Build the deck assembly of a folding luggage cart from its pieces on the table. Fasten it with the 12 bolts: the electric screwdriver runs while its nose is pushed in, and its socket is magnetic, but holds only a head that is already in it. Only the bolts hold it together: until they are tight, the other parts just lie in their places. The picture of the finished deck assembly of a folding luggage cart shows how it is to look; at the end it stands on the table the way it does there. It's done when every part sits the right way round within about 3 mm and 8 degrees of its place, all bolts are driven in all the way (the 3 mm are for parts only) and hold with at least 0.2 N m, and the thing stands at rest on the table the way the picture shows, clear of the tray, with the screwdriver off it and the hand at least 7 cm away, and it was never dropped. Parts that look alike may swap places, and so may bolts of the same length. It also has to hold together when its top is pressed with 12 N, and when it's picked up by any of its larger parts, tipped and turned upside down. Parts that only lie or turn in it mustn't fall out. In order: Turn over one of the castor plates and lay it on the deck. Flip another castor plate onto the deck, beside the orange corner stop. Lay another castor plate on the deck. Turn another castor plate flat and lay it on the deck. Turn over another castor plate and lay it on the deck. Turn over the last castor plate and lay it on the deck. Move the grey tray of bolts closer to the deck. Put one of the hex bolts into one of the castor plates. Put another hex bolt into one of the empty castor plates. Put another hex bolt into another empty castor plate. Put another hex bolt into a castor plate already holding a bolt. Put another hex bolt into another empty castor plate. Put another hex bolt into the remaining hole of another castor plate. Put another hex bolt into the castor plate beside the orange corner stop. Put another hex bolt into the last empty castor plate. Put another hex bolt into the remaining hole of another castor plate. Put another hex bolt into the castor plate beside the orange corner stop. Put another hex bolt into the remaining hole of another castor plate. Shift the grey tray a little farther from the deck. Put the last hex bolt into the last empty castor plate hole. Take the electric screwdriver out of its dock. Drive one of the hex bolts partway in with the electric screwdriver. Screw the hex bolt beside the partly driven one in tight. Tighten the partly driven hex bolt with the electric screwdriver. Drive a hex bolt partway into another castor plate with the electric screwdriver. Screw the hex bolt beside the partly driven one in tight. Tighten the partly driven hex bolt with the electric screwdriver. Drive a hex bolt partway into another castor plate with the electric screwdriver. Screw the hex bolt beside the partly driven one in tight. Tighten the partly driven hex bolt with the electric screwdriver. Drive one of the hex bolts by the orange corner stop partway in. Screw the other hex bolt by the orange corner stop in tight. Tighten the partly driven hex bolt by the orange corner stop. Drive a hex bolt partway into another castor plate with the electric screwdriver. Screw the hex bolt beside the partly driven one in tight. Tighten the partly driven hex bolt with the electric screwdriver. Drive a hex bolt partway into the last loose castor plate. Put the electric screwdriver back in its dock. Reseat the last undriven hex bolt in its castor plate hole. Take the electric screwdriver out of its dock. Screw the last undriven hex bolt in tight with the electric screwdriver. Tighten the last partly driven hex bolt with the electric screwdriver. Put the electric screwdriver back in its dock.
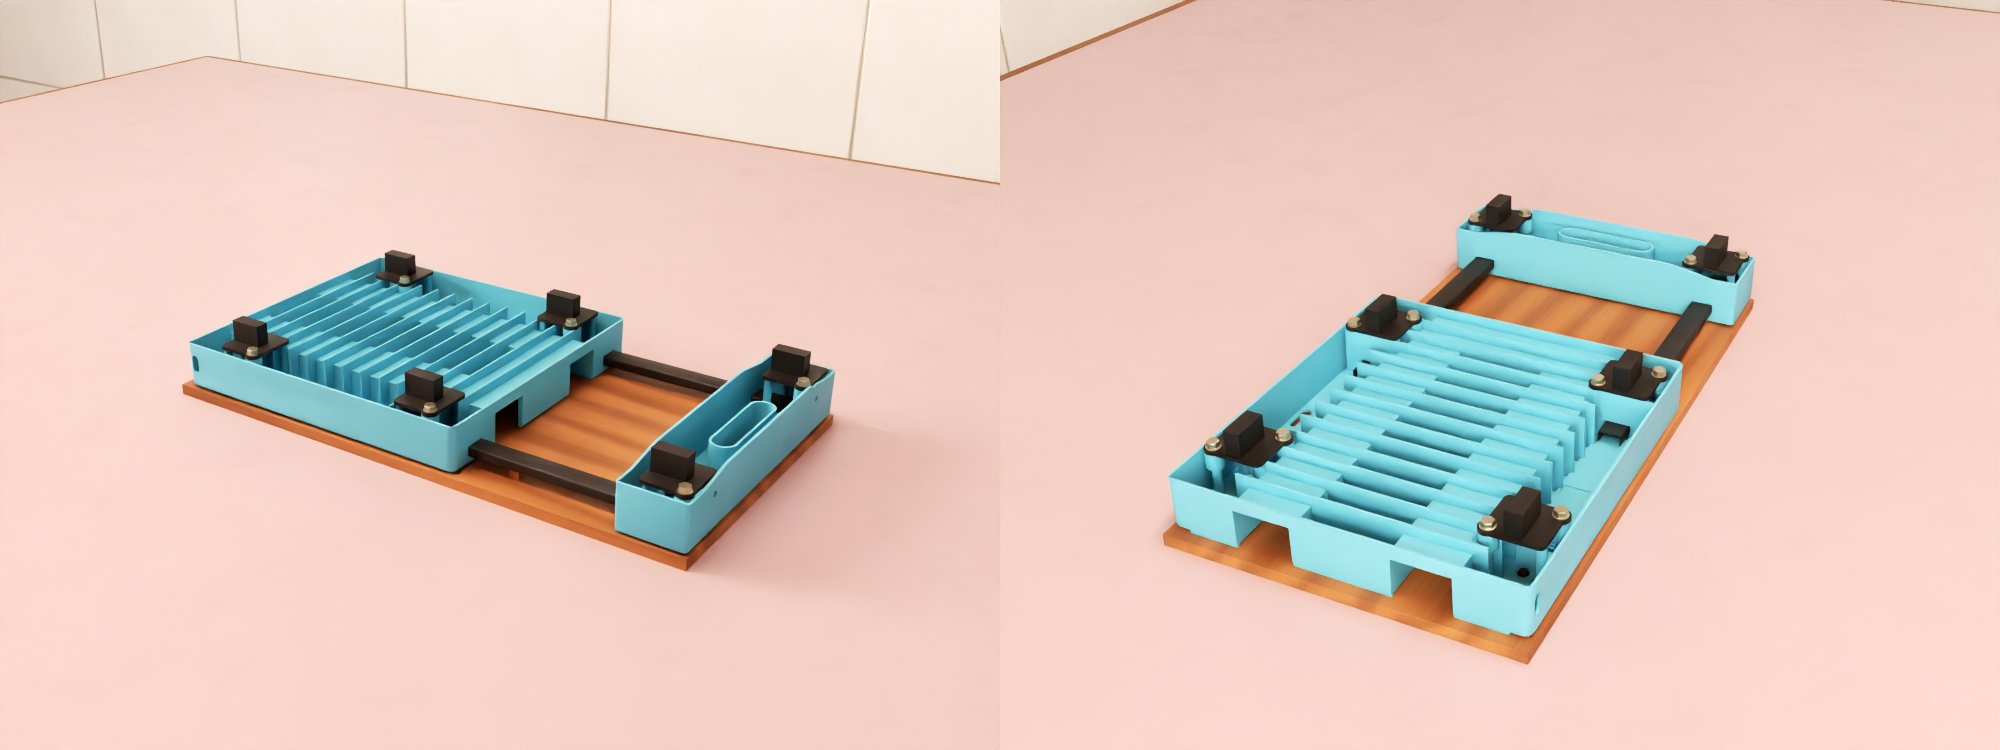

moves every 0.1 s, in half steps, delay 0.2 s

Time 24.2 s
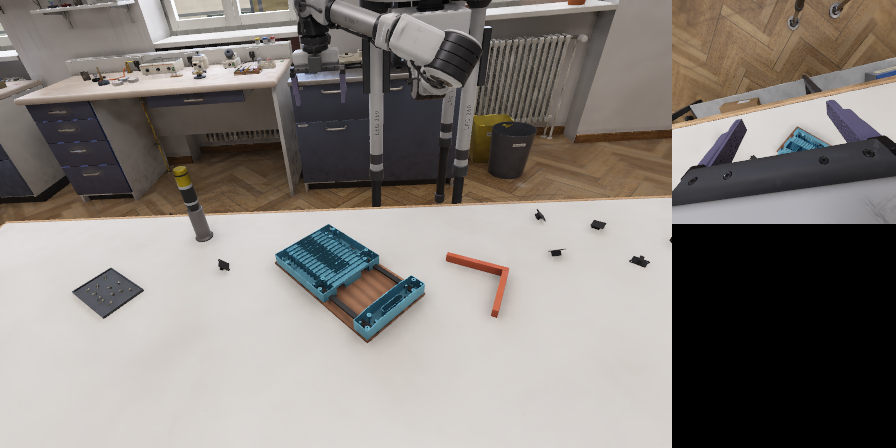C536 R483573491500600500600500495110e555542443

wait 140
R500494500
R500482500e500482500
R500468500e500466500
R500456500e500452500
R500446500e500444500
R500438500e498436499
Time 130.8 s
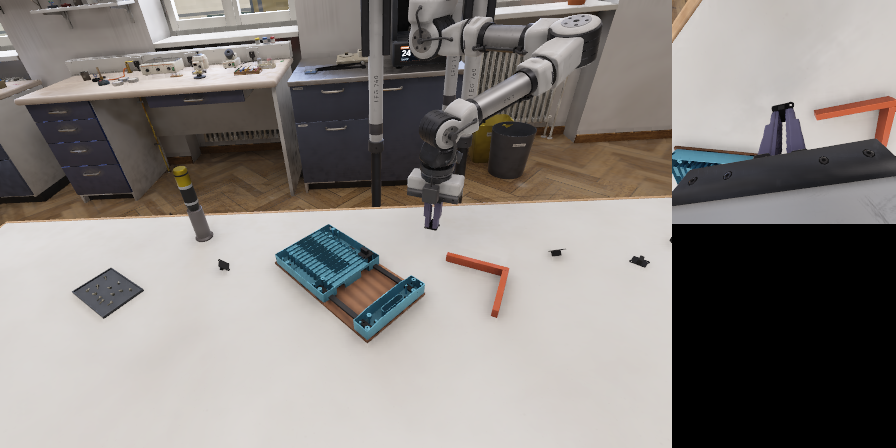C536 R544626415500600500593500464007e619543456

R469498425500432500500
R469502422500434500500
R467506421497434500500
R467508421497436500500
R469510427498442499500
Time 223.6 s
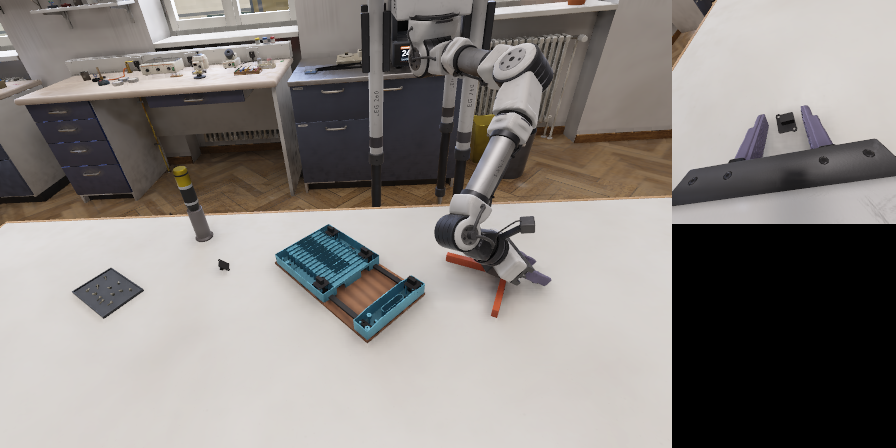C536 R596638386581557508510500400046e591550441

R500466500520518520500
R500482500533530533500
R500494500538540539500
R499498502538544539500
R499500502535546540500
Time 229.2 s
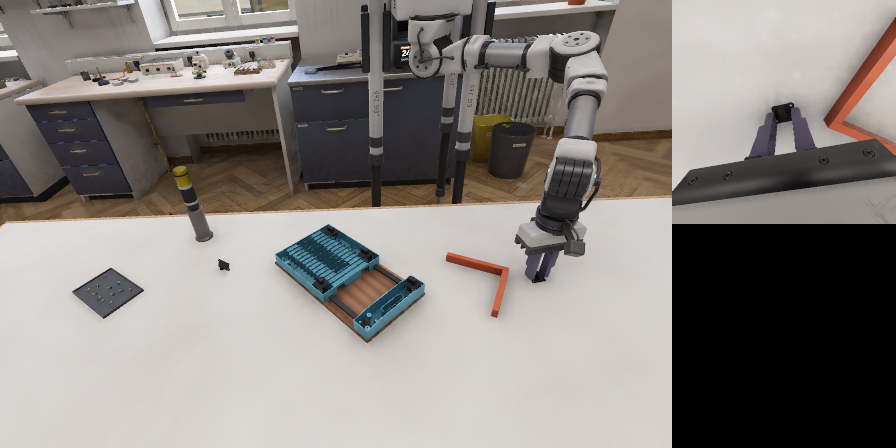C536 R595642387500600500401500485008e629552465

hold
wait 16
R500492500
R497480500
R486464501500502500500
R472454502500506500500
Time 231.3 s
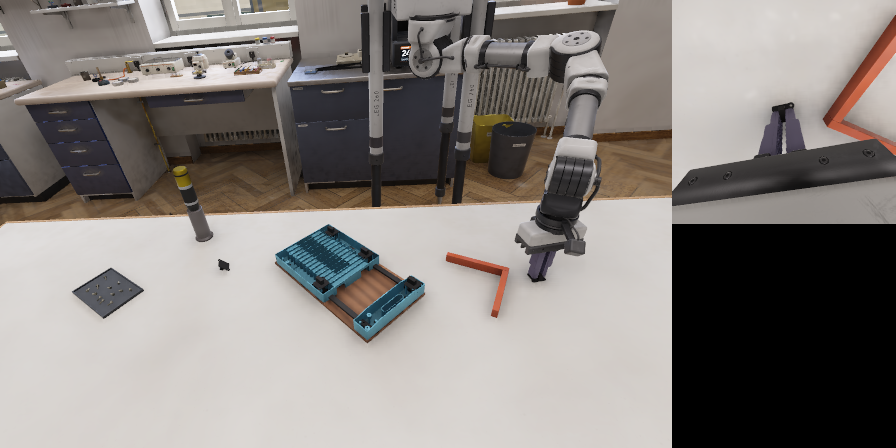C536 R594640387499600500401499485007e629551466

R448452506501522498500
R426456511500540500500
R409464512500556500500
R402472514500562500500
R398478513500564500500
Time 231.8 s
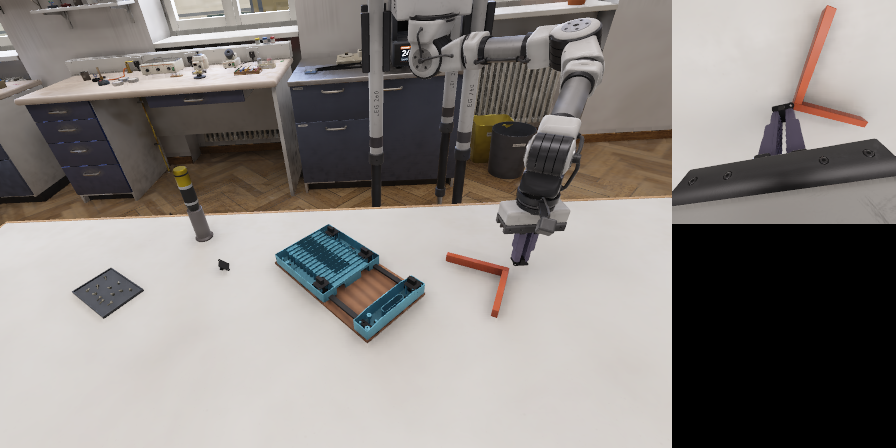C536 R579628389500600500401500512007e626545463

R400484513500564500500
R399488515502564501500
R398492513502562501500
R398494513500560500500
R398494513500558500500
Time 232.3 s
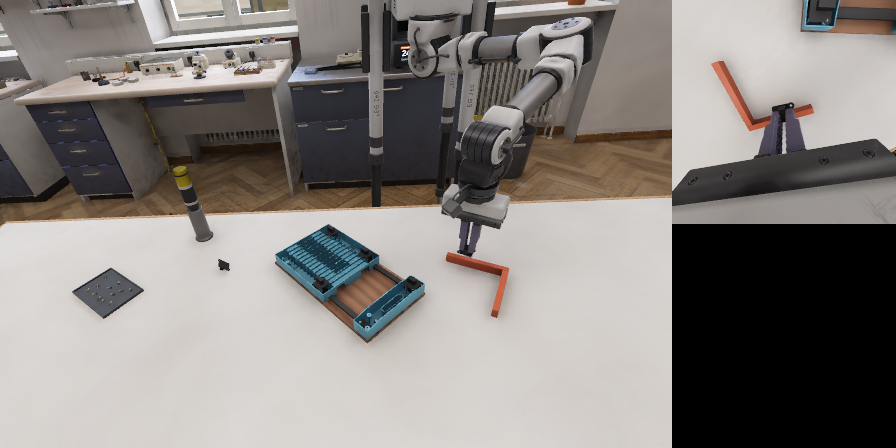C536 R552624393500600500424500565007e615544454

R398496513500558500500
R398500513500558500500
R399502515499556502500
R398502516499556502500
R396500515500556500500
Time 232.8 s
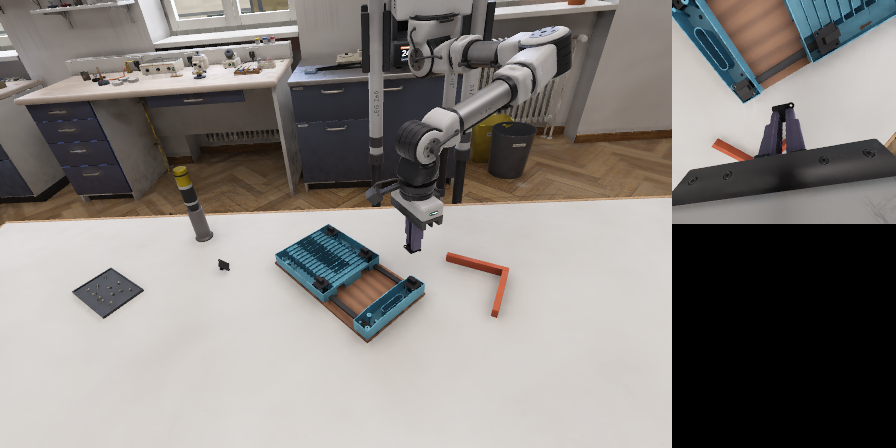C536 R525624397500600500468500595007e599546445

R395500514500556500500
R396502515500554500500
R398504516500554500500
R398506516499554502500
R396508515499554502500
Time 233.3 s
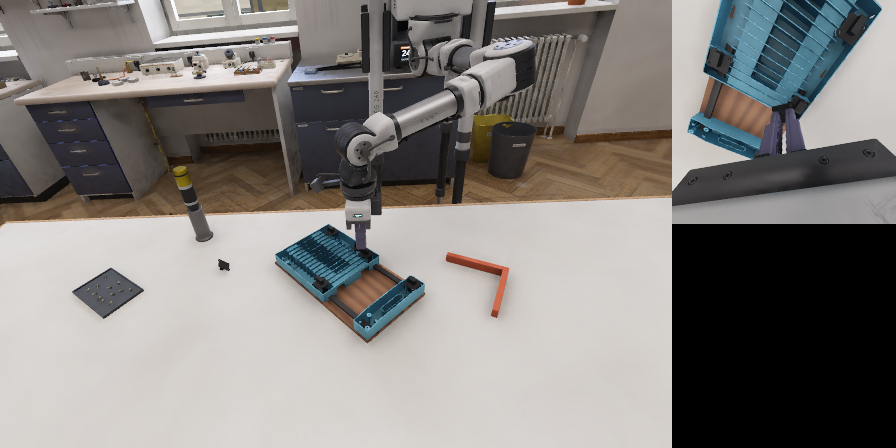C536 R498624401500600500519500598007e578549438

R396508515500554500500
R398510516500554500500
R405510514499548502500
R417510512499542502500
R440508507500532500500
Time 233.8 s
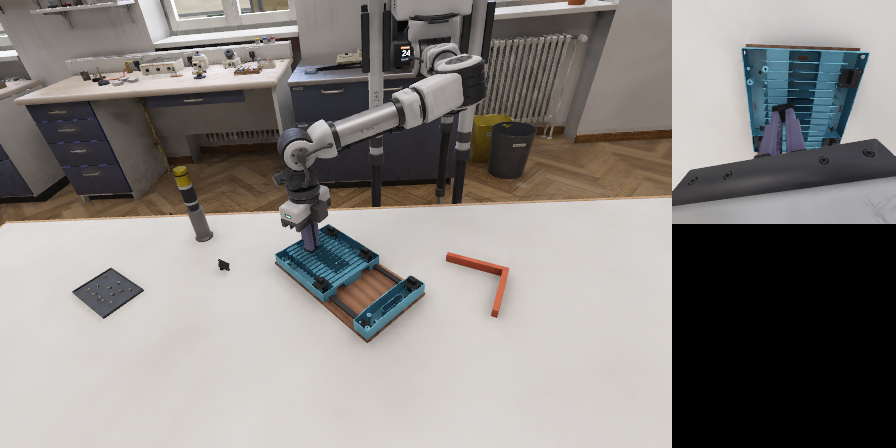C536 R471626405500600500563500578007e554553437

R461508503500520500500
R480504502499510502500
hold
hold
R500500500
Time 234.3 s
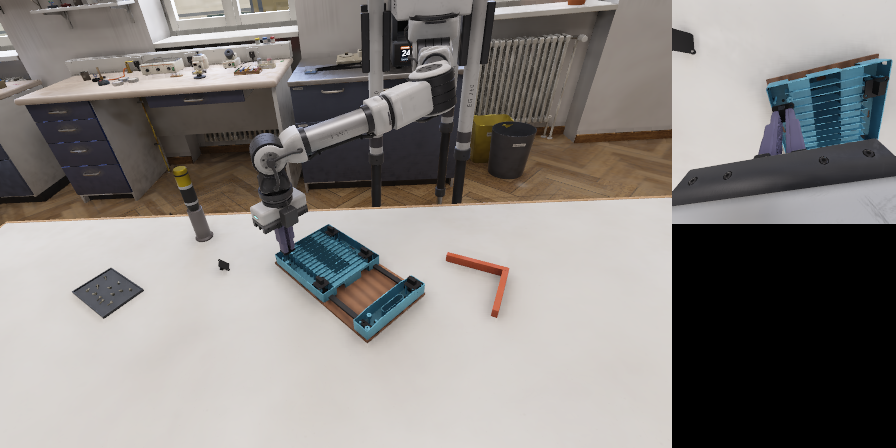C536 R461628406500600500575500566007e545555439

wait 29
R500502500
R498508499501500498500
R498516499
R500522500
R500522500
